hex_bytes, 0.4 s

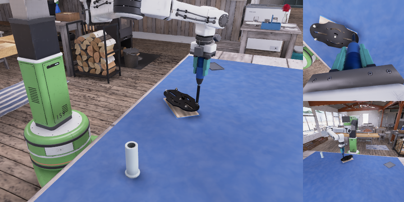R 212 351 962, 0 100 0, 77 0 -63, 34. Base. Camera 557, 0 46 89, 100 0 0

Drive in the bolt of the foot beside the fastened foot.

7FF8007D4800800800FFF800800800
